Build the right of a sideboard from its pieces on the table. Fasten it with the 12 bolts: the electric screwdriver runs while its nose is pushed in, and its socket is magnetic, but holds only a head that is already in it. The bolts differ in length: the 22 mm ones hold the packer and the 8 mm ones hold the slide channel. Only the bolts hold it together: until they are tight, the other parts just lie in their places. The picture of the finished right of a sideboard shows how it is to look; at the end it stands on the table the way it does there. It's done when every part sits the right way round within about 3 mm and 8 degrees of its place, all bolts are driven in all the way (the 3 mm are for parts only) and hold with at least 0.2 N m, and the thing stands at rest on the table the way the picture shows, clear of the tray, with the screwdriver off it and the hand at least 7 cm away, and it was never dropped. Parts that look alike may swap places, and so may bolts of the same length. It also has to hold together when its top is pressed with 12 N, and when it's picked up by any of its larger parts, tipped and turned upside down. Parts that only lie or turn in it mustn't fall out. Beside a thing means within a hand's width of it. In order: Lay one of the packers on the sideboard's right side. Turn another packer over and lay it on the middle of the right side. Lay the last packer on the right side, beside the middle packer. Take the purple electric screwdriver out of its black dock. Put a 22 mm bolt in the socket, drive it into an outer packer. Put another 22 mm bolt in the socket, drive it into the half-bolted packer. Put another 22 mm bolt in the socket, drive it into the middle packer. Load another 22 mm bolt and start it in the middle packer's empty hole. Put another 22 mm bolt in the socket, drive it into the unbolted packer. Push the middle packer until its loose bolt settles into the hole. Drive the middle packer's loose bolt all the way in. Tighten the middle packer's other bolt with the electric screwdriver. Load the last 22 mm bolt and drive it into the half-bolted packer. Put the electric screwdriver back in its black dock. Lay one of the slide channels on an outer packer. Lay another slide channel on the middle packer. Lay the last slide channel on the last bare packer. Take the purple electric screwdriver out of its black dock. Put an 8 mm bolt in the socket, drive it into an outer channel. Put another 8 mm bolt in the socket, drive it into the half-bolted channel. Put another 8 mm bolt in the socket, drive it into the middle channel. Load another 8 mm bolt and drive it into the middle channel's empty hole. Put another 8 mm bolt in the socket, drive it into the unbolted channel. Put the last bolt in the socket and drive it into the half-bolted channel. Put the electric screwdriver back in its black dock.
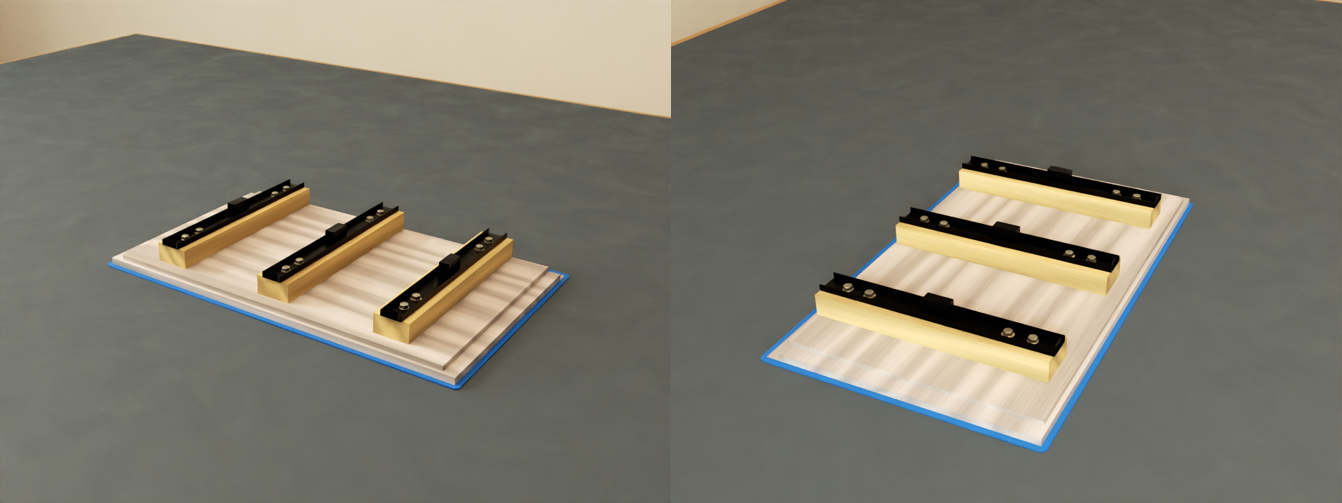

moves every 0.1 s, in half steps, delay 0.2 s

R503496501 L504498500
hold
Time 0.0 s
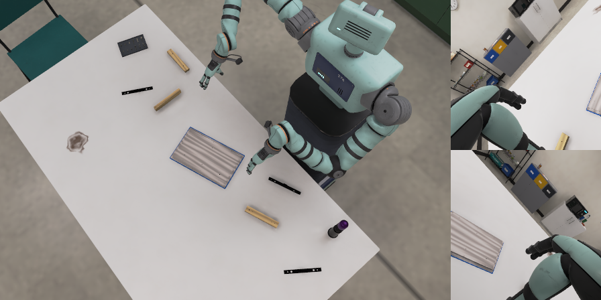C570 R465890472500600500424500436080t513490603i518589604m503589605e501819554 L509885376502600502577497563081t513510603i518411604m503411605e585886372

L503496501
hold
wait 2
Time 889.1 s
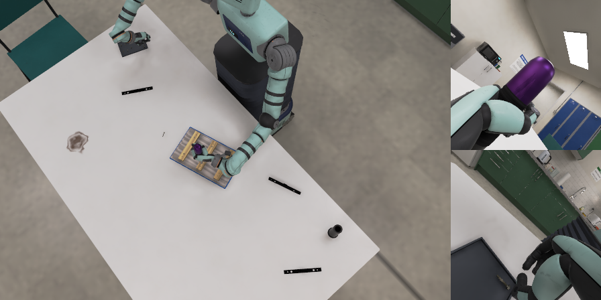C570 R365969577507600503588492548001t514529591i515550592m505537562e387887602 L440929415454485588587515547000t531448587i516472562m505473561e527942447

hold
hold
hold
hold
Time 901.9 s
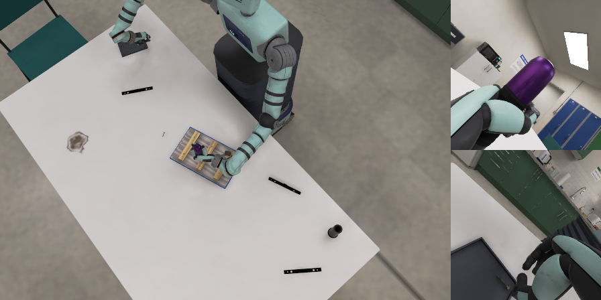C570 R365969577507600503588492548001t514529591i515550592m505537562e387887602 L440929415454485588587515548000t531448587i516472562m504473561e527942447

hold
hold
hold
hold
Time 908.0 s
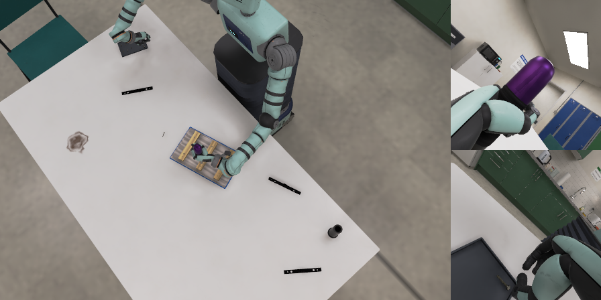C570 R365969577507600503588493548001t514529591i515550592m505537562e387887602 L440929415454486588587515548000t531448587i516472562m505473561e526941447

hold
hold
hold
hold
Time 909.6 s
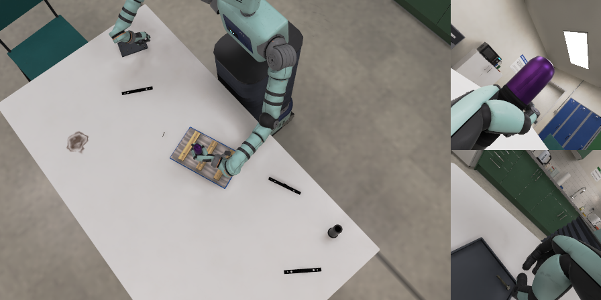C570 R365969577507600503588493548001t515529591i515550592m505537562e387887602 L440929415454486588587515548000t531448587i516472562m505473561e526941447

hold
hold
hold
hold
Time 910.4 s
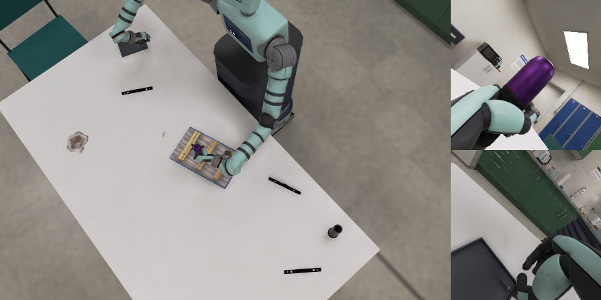C570 R365969577507600503588493548001t514529591i515550592m505537562e387887602 L440929415454486588587515548000t531448587i516472562m505473561e526941447

hold
Lm500490485
hold
hold
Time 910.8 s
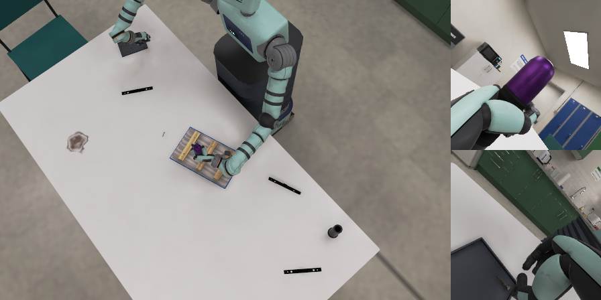C570 R365969577507600503588493548001t514529591i515550592m505537562e387887602 L440929415454486588587515548000t531448587i516472562m505473561e526941447

hold
hold
hold
hold
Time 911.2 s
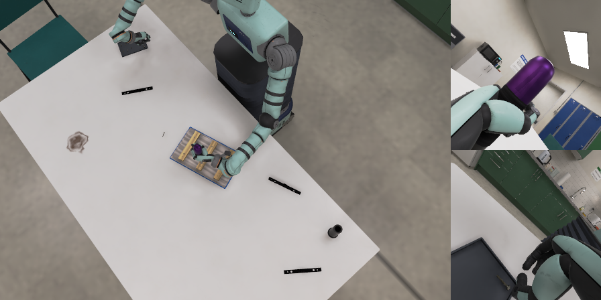C570 R365969577507600503588493548001t514529591i515550592m505537562e387887602 L440929415454486588587515548000t531448587i516472562m505473561e526941447

hold
hold
hold
hold
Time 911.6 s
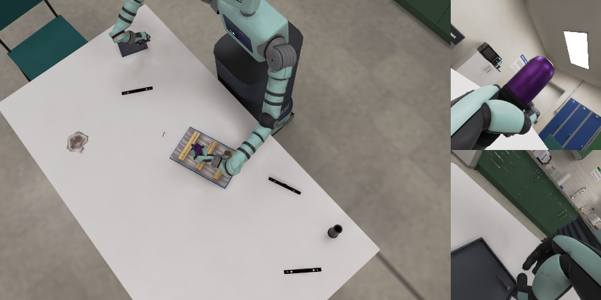C570 R365969577507600503588493548001t514529591i515550592m505537562e387887602 L440929415454486588587515548000t531448587i516472562m505473561e526941447

Li500490479
hold
hold
L502508499
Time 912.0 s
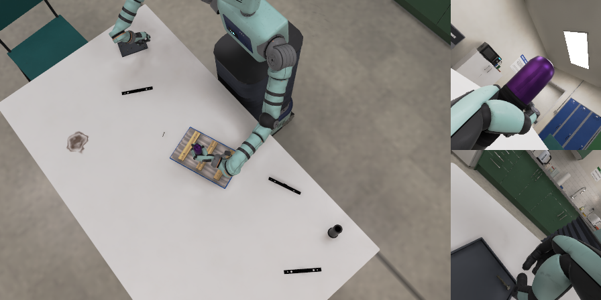C570 R365969577507600503588493548001t514529591i515550592m505537562e387887602 L440929415454486588587515548000t531448587i516472562m505473561e526941447

L503502501
L503498501509502504500
hold
L503500501
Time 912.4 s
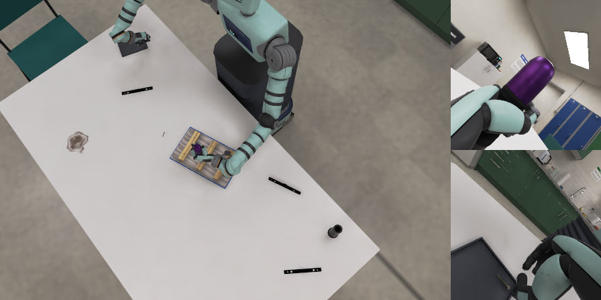C570 R365969577507600503588492548001t514529591i515550592m505537562e387887602 L440929415455484588587515547000t531448587i516472562m505473561e527942447

L501500502504500502500
hold
Li501490479
hold
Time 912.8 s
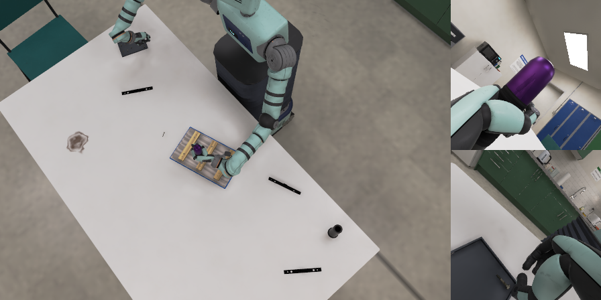C570 R365969577507600503588493548001t514529591i515550592m505537562e387887602 L440929415455484588587515547000t531448587i516472562m504473561e526941447

hold
hold
Lm501489486
hold
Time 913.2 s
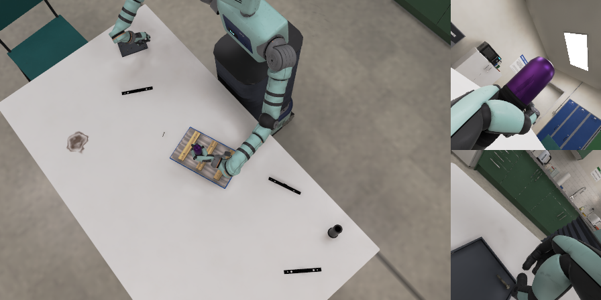C570 R365969577507600503588492548001t514529591i515550592m505537562e387887602 L440929415455484588587515547000t531448587i516472562m504473561e526941447

hold
hold
L502502503
hold
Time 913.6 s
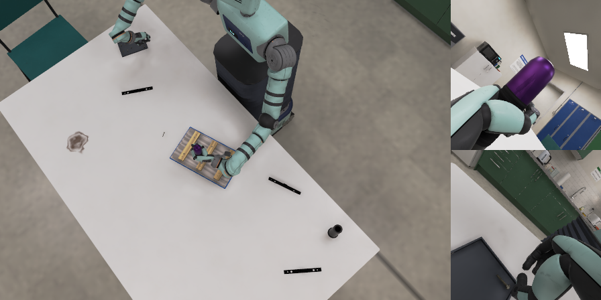C570 R365969577507600503588492548001t515529591i515550592m505537562e387887602 L440929415455484588587515547000t531448587i516472562m505473561e526941447

Lm500489486
hold
hold
hold
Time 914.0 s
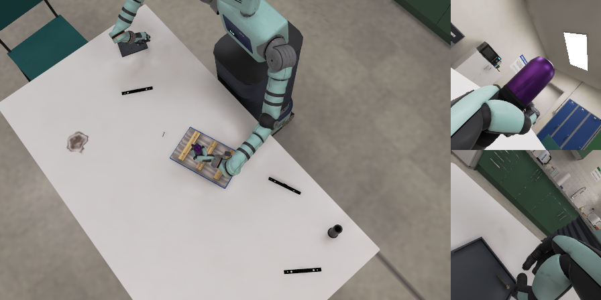C570 R365969577507600503588492548001t514529591i515550592m505537562e387887602 L440929415455484588587515547000t531448587i516472562m505473561e526941447

hold
Li502490479
hold
hold
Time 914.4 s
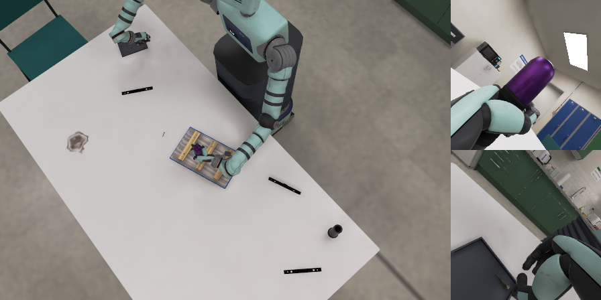C570 R365969577507600503588492548001t514529591i515550592m505537562e387887602 L440929415455484588587515547000t531448587i516472562m505473561e526941447

Lm499489486
hold
hold
Li501490479
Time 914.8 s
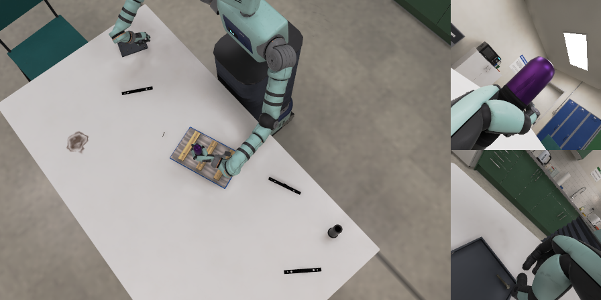C570 R365969577507600503588492548001t514529591i515550592m505537562e387887602 L440929415455484588587515547000t531448587i517472562m504473561e526941447

hold
hold
hold
hold
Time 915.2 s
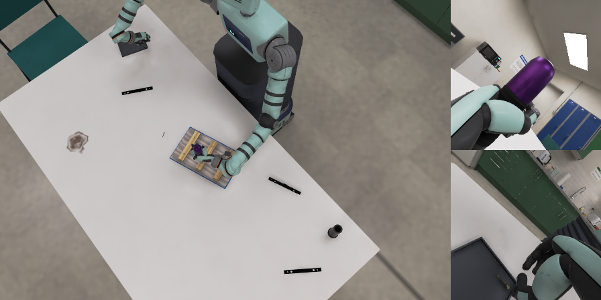C570 R365969577507600503588492548001t514529591i515550592m505537562e387887602 L440929415455484588587515547000t531448587i516472562m504473561e526941447

Lm501489486
hold
hold
hold
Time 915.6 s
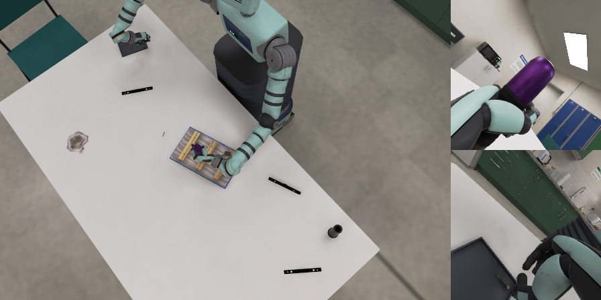C570 R365969577507600503588492548001t514529591i515550592m505537562e387887602 L440929415455484588587515547000t531448587i516472562m505473561e526941447

hold
hold
hold
hold
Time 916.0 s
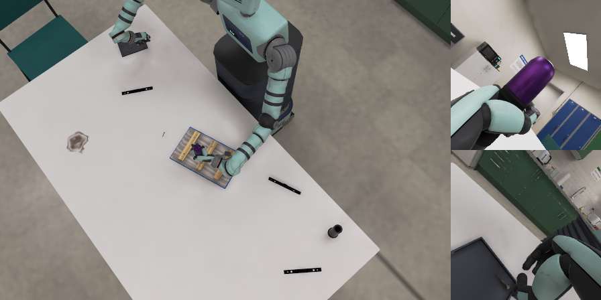C570 R365969577507600503588492548001t514529591i515550592m505537562e387887602 L440929415455484588587515547000t531448587i516472562m505473561e526941447

Li500490479
hold
Lm500490486
hold
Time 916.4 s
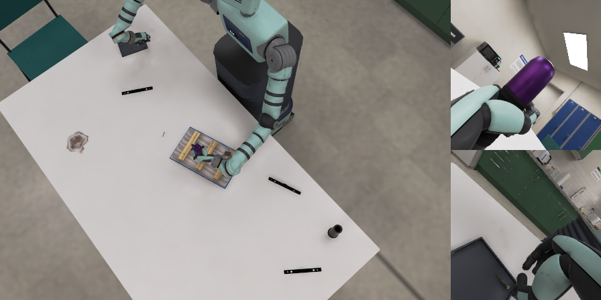C570 R365969577507600503588492548001t514529591i515550592m505537562e387887602 L440929415455484588587515547000t531448587i516472562m505473561e526941447

hold
hold
hold
Li501490479m499490486
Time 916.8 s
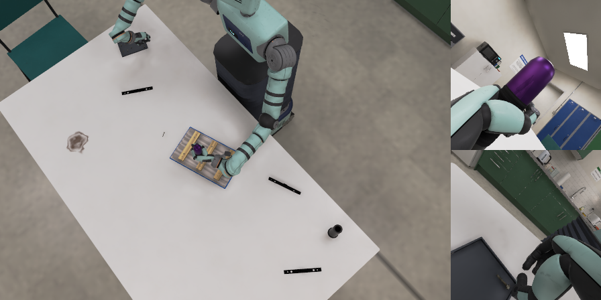C570 R365969577507600503588492548001t514529591i515550592m505537562e387887602 L440929415455484588587515547000t531448587i516472562m505473561e526941447

hold
hold
hold
hold
